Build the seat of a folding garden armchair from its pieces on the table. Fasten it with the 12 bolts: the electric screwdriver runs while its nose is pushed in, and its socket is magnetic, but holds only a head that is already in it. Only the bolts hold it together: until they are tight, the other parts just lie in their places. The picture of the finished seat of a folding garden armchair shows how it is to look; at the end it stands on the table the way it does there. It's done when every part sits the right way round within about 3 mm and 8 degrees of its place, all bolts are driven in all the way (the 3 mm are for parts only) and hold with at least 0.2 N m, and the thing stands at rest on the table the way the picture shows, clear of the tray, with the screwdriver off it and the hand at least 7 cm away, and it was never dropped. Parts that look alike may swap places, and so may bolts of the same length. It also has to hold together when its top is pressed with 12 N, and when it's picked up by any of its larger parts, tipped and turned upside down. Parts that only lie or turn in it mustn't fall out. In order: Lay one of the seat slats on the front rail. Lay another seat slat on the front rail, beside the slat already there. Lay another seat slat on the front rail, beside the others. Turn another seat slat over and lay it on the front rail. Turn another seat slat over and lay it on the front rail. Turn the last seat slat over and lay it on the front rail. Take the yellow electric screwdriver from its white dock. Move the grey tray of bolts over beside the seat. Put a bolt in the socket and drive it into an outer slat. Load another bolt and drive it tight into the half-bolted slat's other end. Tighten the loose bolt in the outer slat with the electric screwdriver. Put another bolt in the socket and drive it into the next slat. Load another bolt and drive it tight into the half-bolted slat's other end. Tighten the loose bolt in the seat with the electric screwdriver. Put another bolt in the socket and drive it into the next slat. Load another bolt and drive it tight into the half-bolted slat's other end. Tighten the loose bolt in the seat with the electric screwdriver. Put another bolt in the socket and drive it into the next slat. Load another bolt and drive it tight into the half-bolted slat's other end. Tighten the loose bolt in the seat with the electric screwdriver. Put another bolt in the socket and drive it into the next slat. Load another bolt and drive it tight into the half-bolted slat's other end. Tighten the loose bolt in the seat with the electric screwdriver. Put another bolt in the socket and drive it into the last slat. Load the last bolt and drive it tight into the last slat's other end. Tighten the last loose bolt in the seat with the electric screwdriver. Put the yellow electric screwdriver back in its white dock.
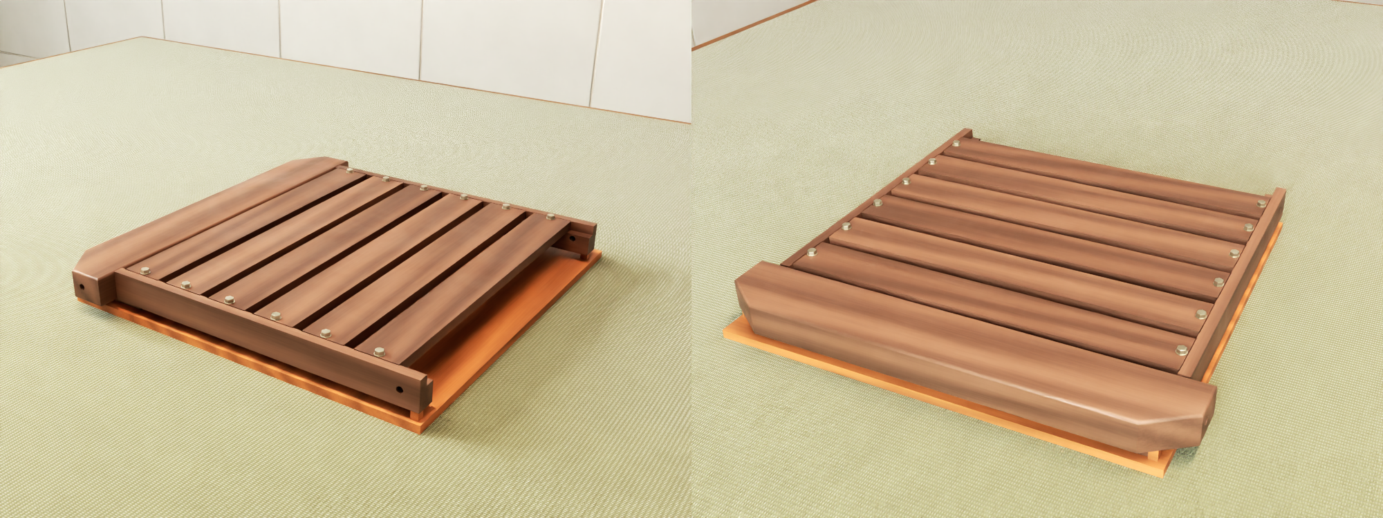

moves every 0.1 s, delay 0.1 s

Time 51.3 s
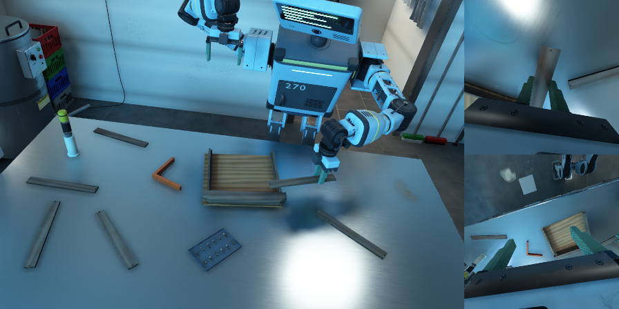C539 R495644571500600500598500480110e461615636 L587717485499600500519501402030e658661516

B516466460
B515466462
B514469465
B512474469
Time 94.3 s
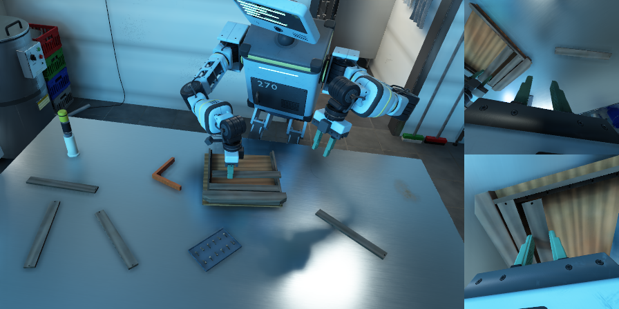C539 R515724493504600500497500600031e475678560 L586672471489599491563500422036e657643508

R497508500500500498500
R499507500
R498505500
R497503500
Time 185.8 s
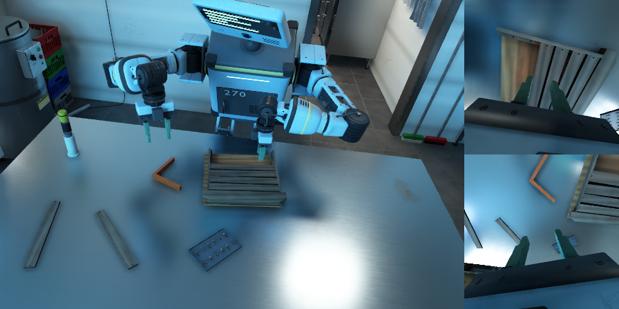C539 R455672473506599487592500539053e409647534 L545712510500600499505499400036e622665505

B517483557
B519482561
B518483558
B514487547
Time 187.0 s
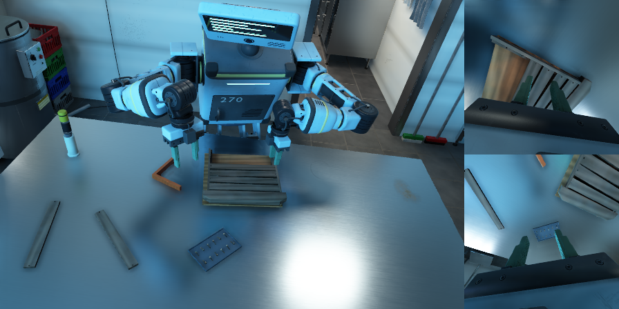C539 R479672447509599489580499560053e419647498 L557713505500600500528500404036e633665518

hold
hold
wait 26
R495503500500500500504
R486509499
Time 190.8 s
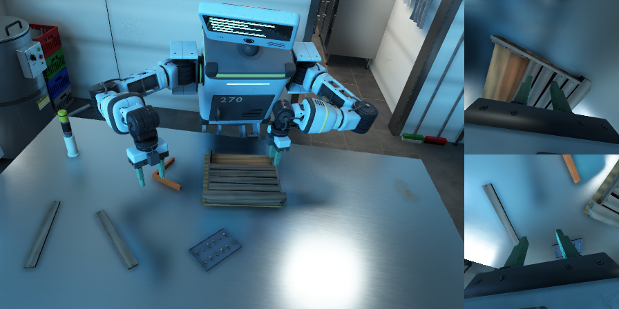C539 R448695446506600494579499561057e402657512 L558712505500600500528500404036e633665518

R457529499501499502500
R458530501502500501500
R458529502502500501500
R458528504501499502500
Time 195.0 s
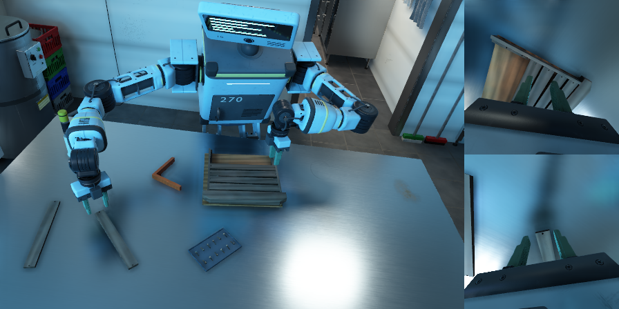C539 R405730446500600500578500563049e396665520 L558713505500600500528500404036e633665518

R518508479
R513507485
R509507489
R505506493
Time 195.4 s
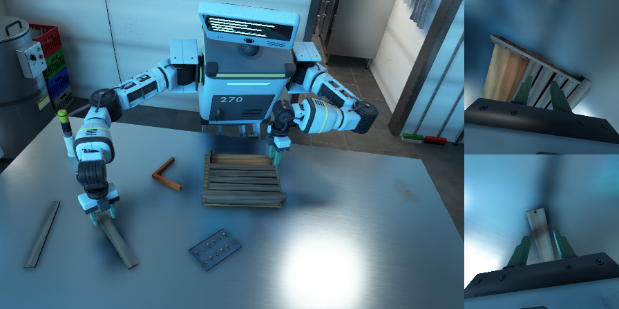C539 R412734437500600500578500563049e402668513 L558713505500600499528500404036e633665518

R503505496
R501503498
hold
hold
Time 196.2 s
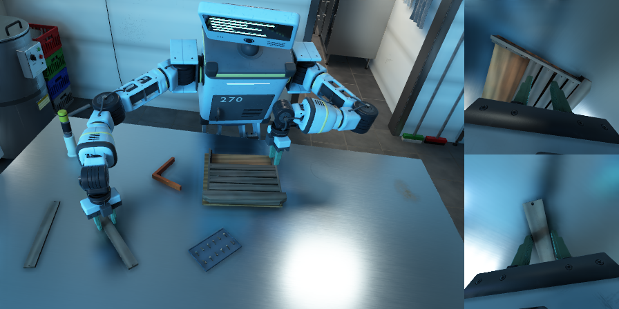C539 R413736436500600500578500563031e404669512 L557713505500600500528500404036e633665518

hold
hold
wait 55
R500497500
R500489500
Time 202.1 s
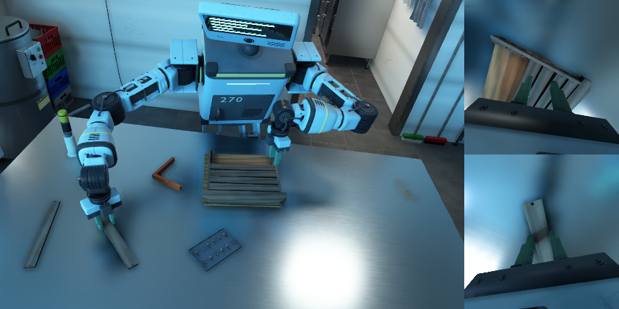C539 R413735436500600500578500563031e404669512 L557713505500600500528500404036e633665518

R502480500
R508473500501501498500
R519473499502501494500
R534479499503500489500
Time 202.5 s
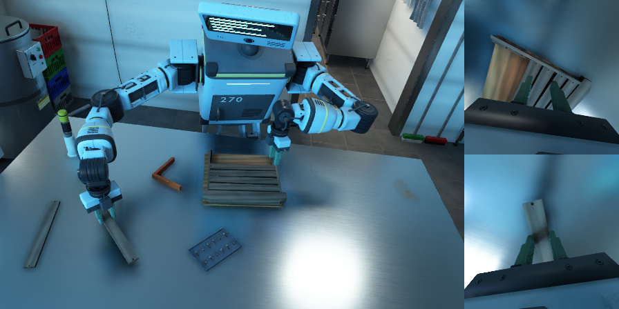C539 R417725436504600501579496562031e403666511 L557712505500600499528500404036e633665518

R546485498503500485500e508497492
R553488498503501482500
R555488499504501481500
R556488500504501482500
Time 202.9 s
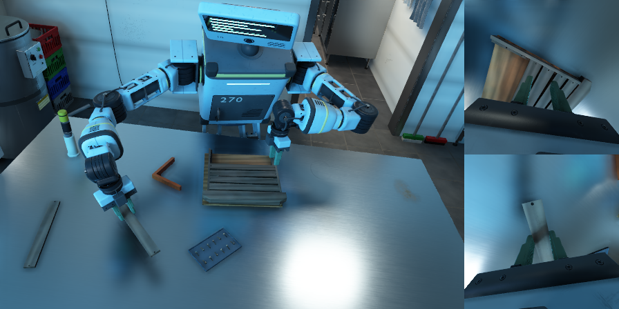C539 R441719435531595506574471560031e408666507 L558713505500600500528500404036e633665518

R556488501504501482500
R556488502504501482500
R556488503504501481500e510507494
R555488504503501481500
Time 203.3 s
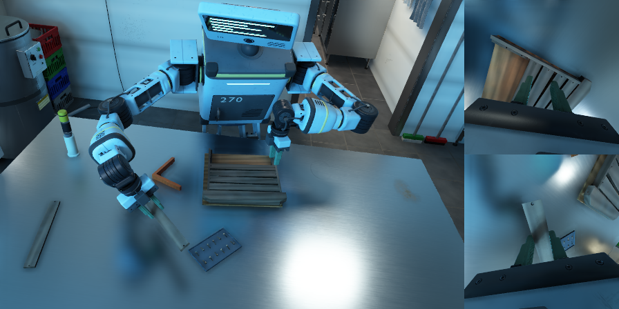C539 R462714435553584510566452557031e413670504 L558713505500600500528500404036e633665518

R555486504503501482500 L499499498501499502516
R555486505504501482500 L498498493503496508500
R554487507504501482500 L498496487505492515500
R554487508503501481500e511514498 L496494481507489522500
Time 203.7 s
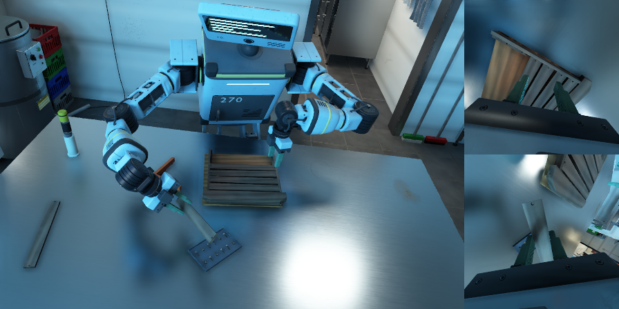C539 R486708437573567513552433554031e418675502 L557712502488599503534507406052e636667521

R553486509503501481500 L495493476509487526500
R552485511503501481500 L495492474510486528500
R552486512504501482500 L495491473510486528500
R552485513504501482500e515519499 L495490472509486529500
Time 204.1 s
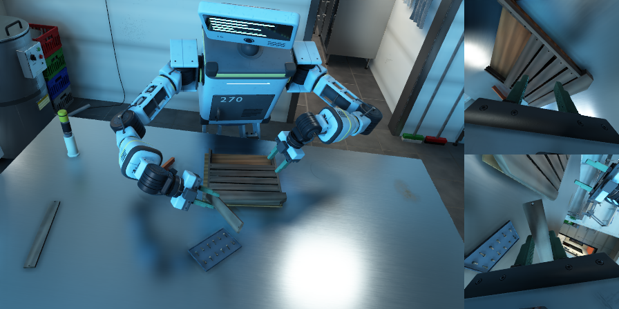C539 R508702441588544514532419550031e423682501 L554708492450586511543536417052e644675529

R551485515504500481500 L496489472509486529500
R550485516503501481500 L497489472509485528500
R548485516503501482500 L498488471509485528500
R545486515504501483500e522521502 L499488470510486528500
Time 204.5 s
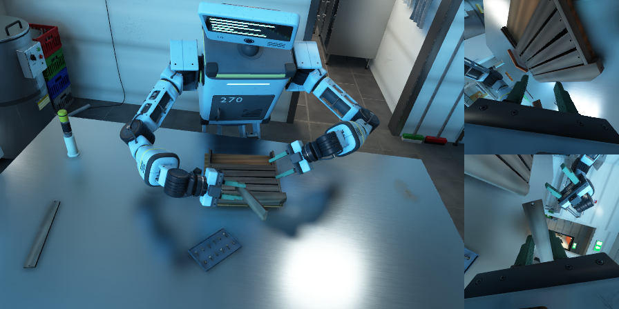C539 R530696447597518515510411545031e432692502 L553703480418556507538564433052e645685535

R538488512503501485500 L500487470510486529500
R527492509502500489500 L500487469509486529500e490525508
R517495506501500493500 L498487470509486527500
R509497503 L494488472508487524500
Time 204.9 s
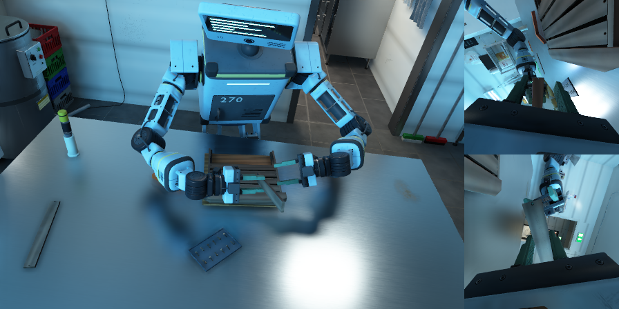C539 R543692451599501515495409542031e439698502 L553697466402518494519585450052e640695538

R504499502500500498500 L489492478507490519500
R501500501500500499500 L483495485504494511500
L479497491501498505500
L480499495500499502500
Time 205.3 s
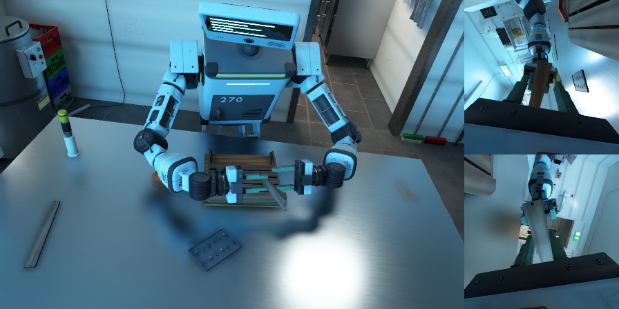C539 R544692452599500515493409542031e440699503 L545695459401500485506590458052e633702537

R500500499 L484500497
L490500499
L495500500500500500463
hold
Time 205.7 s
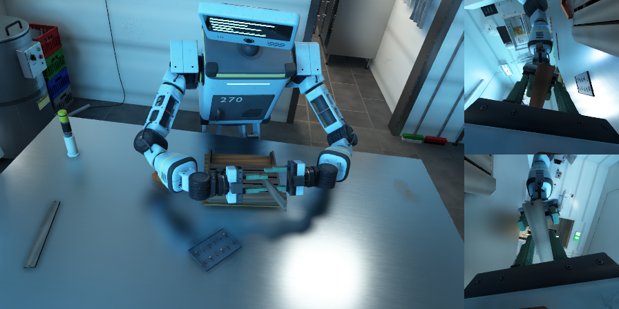C539 R544692451599500515493409542031e440699502 L542695459401499485506590458045e630703535

L499500500
hold
hold
hold
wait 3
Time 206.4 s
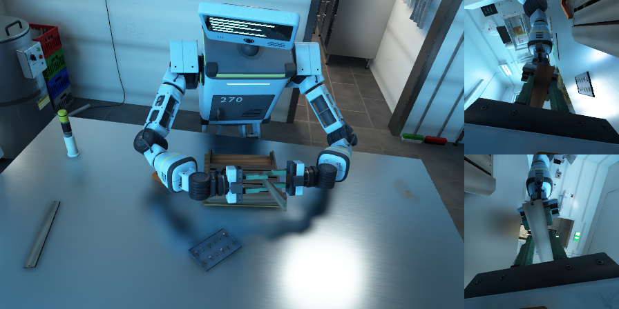C539 R544692451599500515493409542031e440699502 L541695458401500485506590458030e630703535

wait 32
R500500500500500500522
hold
hold
hold
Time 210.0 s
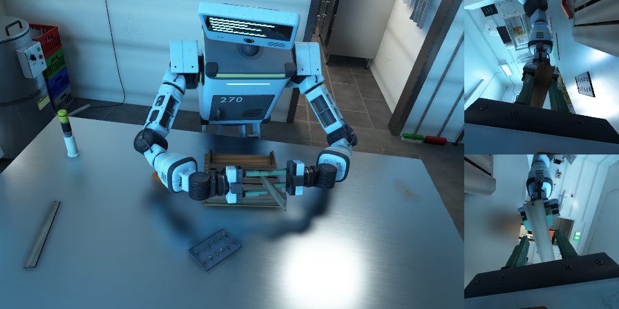C539 R544692451599500515493409542053e440699503 L541695459401499485506590458030e630703535

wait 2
R499500500
R492500499
R483500498
R471499496500500502500
R463499495499500504500 L500501502500501499500
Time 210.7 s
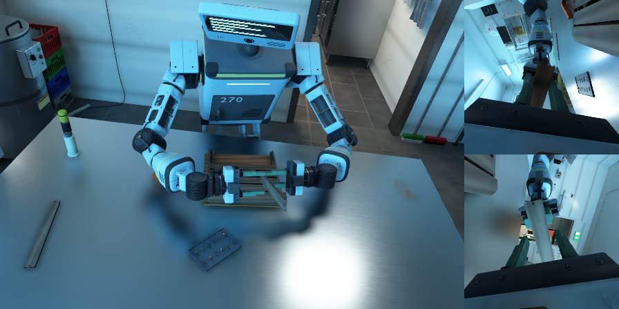C539 R539692451599500515493409542053e436698504 L541695458401499485506590458030e630703535

R460495494496501512500e467476499 L499504509497504494500
R462492495494501522500 L499508519494507488500
R463488496493501528500 L499511530491511482500e517481499
R465488498493500530500 L499515538489515478500
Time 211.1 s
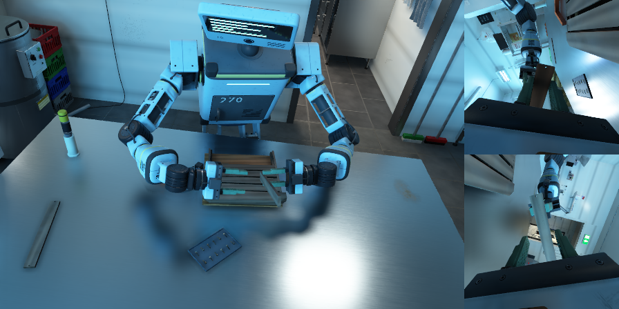C539 R522689449596523513515413547053e422684503 L541697464401511492513587452030e634699535

R465488497492500531500 L499517540488517476500
R464489497492501531500 L500518541487517475500e515475495
R463487497492501531500 L501517541487517474500
R463485498492501531500 L503516540487517474500
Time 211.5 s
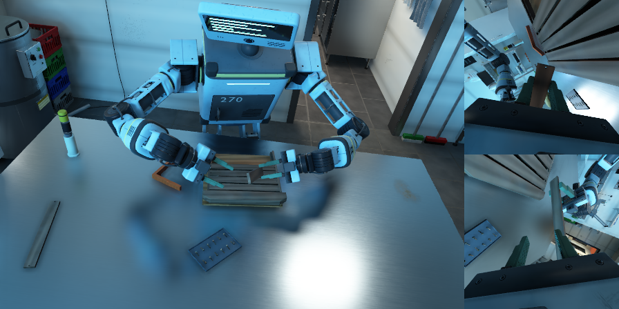C539 R507684448576564507551434555053e416666501 L541705481411545509527568432030e641689533

R463485498492500531500 L504515539488516474500
R462485499492500531500e502464497 L505515538488516475500
R463483499492501530500 L506514538488517475500
R465482499492501529500 L506512538488517475500
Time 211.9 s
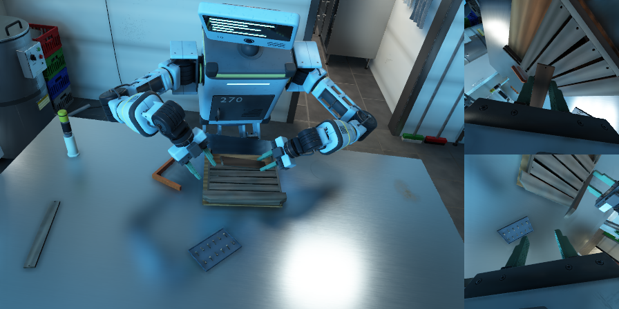C539 R490677447540592497574470560053e416651500 L543711498438577516530542414030e641679529

R471486500494500524500 L507512537488517474500
R479490500496500518500 L508511536487517475500
R488496500498500510500 L508512534487516475500e479482477
L508512532489515477500
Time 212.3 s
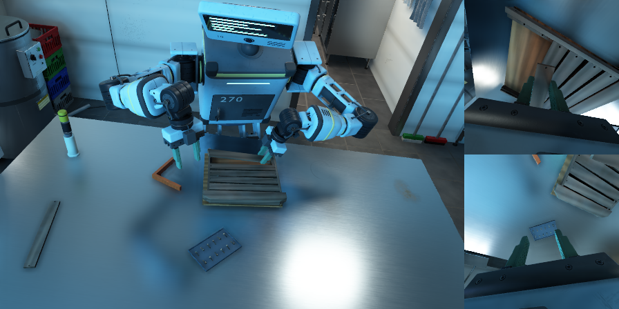C539 R479672447509599489580500560053e418644499 L547717516479597508515511402030e634672521

L507512524492512482500
L505511516494508488500
L503506508497504494500
hold
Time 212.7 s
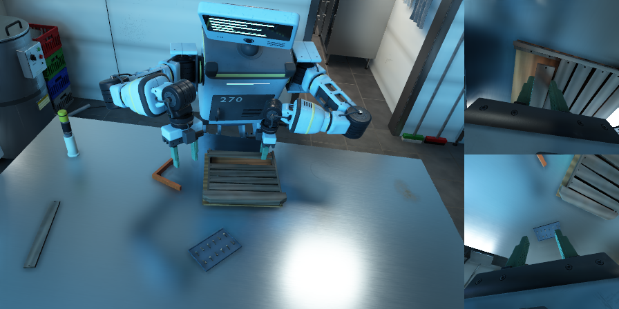C539 R478672447509599489580500560053e418644499 L549722523498600500504500400030e626670515

hold
L500500500500500500500
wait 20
L501503500500500501500
L503508501500501502500
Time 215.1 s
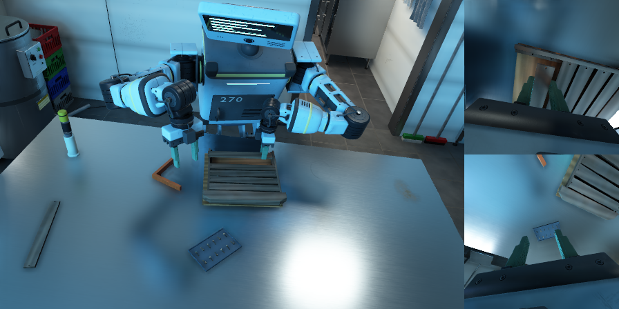C539 R479672447509599489580500560053e418644499 L549722523499600500503500400030e627670516

L505511501500501503500
L504509501
L502508501500500502500
L501507500
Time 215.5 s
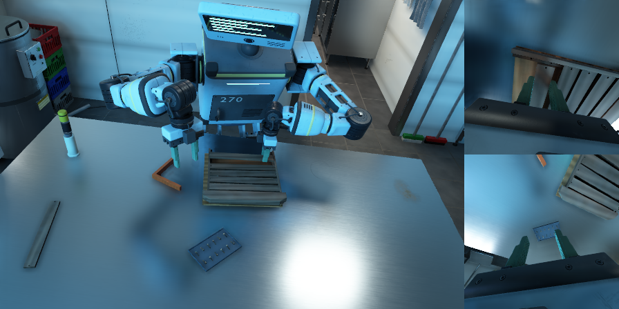C539 R479672447509599489580500560053e418644499 L551726524496600500503500400030e630673518

L502505500
L504503500
hold
L501500500500500499500
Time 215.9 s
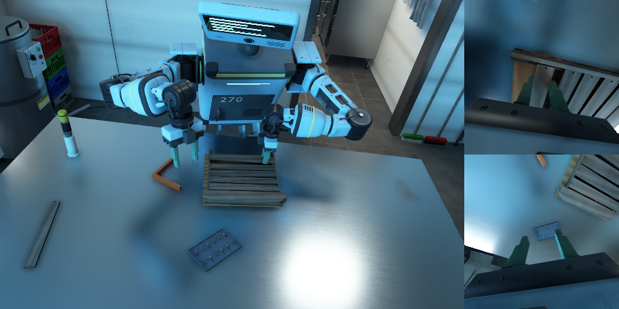C539 R479672447509599489580500560053e418644499 L552728524495600500503500400030e632674520

L501501500500500498500
L501502500500500498500
L501503500500500497500
L500504500
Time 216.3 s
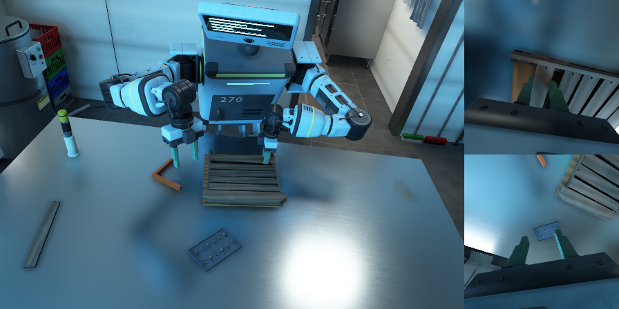C539 R479672447509599489580500560053e418644499 L552728524498600500502500400030e630674518

L500504500500500499500
hold
R500500499
hold
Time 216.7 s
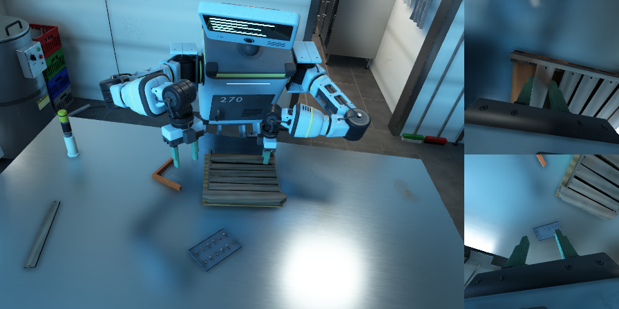C539 R479672447509599489580500560053e418644499 L552728524499600499502499400030e629674518

hold
hold
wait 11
L500504500501500499515
L500504500501500499506
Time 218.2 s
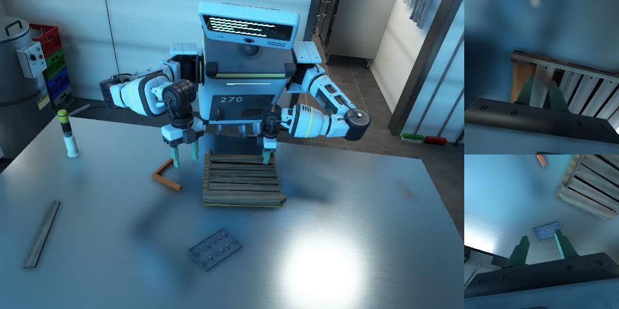C539 R479672447509599489580500560053e418644499 L552728524500600499503499400032e629674518

hold
hold
hold
hold
L499500500
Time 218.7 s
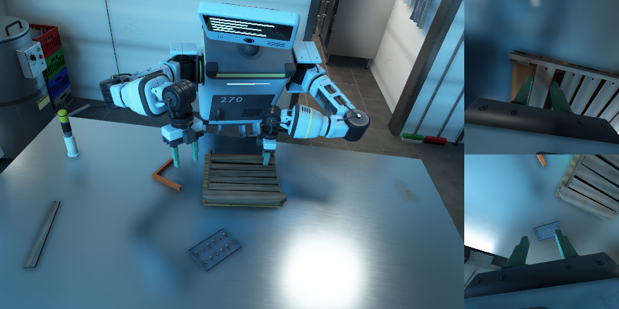C539 R479672447509599489580500560053e418644499 L552729524500600500502500400036e629674518

L492499499498500500500
L484498499495500500500
L475498499493500500500
L468498499492500500500
